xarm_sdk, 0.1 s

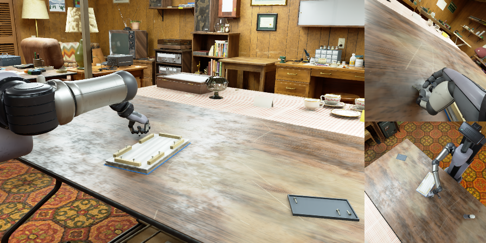R 624 78 10, 15 18 -97, 76 -65 0, 0, tips 15 30 90, 15 49 92, 5 37 62, -8 34 55. Base. Camera -303 -856 438, 76 59 -27, 62 -79 1
arm.set_servo_cartesian([623.7, 78.1, 10.0, -179.8, -13.8, 49.7])
arm.set_gripper_position(0)
arm.move_thumb(14.6, 30.2, 90.2)
arm.move_index(15.2, 48.6, 92.0)
arm.move_middle(5.3, 36.5, 62.3)
arm.move_ring(-8.0, 34.2, 54.9)
base.move(0.0, 0.0, 0.0)

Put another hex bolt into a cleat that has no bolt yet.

arm.set_servo_cartesian([628.4, 86.1, 1.4, -179.8, -13.8, 46.4])
arm.set_gripper_position(4)
arm.move_thumb(14.7, 30.2, 90.4)
arm.move_index(15.0, 48.4, 91.8)
arm.move_middle(5.3, 36.6, 61.5)
arm.move_ring(-8.0, 34.2, 54.5)
base.move(0.1, 0.1, 0.0)
